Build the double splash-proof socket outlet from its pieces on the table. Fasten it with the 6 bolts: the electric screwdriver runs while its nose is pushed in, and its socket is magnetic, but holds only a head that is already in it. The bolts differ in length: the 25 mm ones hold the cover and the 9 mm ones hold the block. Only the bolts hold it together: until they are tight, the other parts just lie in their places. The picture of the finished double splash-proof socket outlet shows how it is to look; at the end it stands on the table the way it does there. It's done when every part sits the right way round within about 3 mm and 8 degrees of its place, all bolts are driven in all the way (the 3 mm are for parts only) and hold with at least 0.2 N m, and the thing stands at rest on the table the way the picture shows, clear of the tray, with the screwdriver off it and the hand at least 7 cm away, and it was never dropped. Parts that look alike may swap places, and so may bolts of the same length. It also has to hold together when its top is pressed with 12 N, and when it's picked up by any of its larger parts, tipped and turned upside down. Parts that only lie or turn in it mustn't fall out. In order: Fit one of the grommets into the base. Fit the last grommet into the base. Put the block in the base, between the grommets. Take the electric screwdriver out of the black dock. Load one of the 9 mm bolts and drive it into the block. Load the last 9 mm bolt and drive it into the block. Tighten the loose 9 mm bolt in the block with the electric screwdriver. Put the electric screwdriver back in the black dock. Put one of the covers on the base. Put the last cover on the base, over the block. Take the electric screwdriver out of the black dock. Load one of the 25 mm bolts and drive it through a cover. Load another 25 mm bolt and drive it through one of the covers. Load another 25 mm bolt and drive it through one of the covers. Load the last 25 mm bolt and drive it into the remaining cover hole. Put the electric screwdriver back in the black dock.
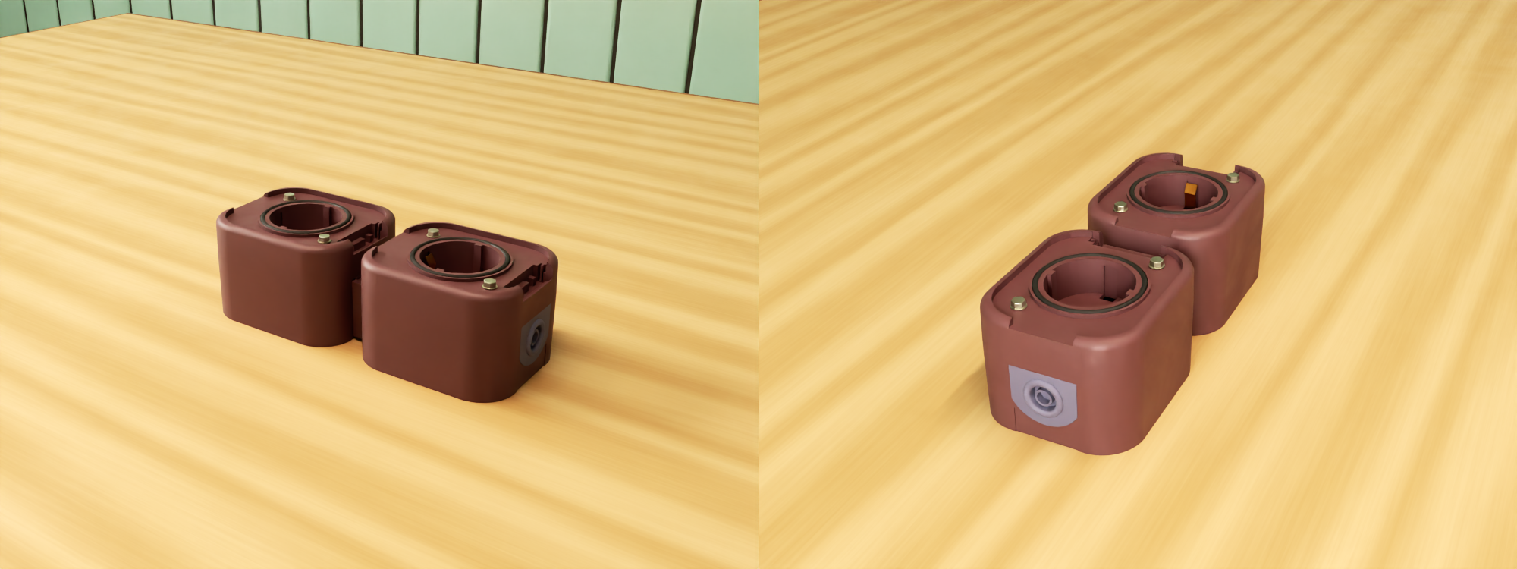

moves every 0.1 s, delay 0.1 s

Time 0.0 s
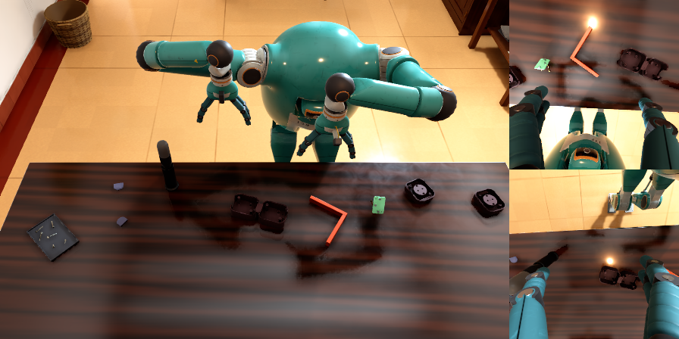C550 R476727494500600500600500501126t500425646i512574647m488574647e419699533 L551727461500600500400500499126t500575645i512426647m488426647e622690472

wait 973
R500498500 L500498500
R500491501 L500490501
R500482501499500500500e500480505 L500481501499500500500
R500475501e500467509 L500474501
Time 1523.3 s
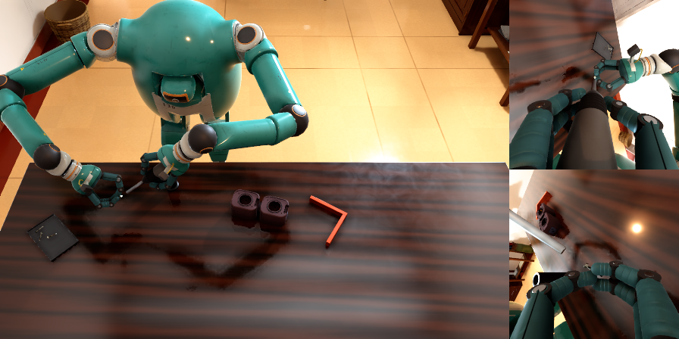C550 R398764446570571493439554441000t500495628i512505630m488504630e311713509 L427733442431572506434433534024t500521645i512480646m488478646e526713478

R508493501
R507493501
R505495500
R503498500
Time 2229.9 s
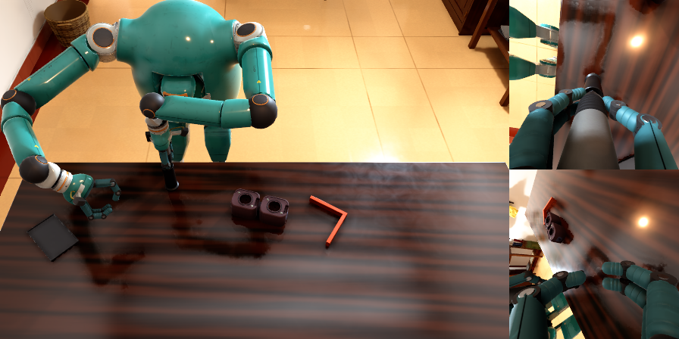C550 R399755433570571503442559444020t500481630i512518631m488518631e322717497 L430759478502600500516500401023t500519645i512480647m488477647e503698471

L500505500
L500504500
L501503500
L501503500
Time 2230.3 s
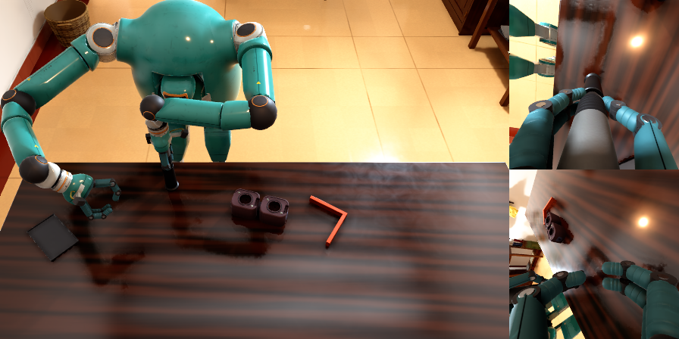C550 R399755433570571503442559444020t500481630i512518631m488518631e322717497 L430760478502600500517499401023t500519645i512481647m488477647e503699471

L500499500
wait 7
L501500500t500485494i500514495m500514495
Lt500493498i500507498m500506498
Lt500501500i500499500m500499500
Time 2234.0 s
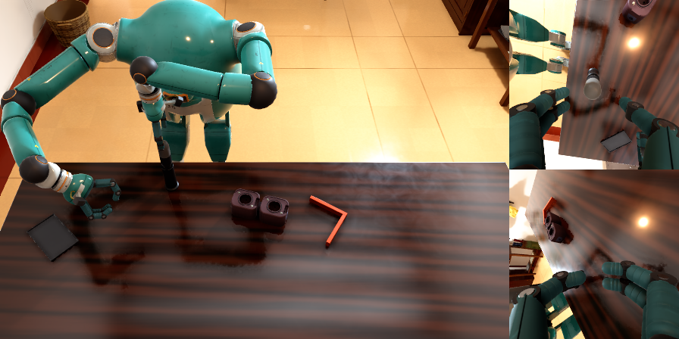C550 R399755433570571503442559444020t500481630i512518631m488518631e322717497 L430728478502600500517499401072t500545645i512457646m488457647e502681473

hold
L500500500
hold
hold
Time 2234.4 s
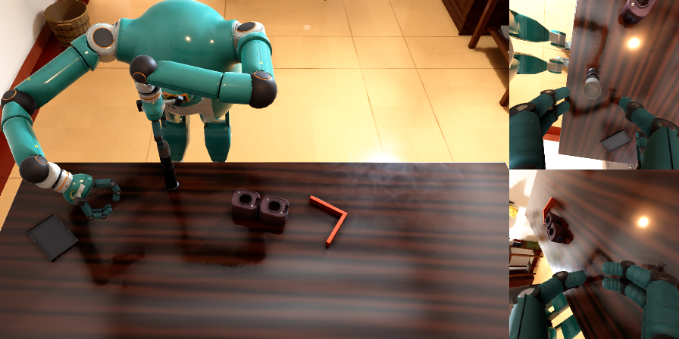C550 R399755433570571503442559444020t500481630i512518631m488518631e322717497 L430728478502600500517500401072t500545645i512457646m488457647e502681473

hold
hold
hold
hold
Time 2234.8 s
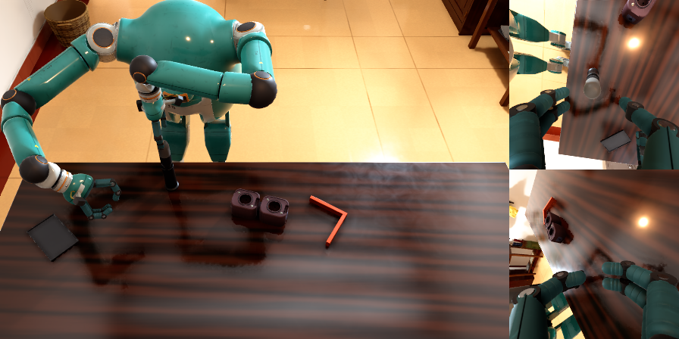C550 R399755433570571503442559444020t500481630i512518631m488518631e322717497 L430727478502600500517500401072t500545645i512457646m488457647e502681473

done
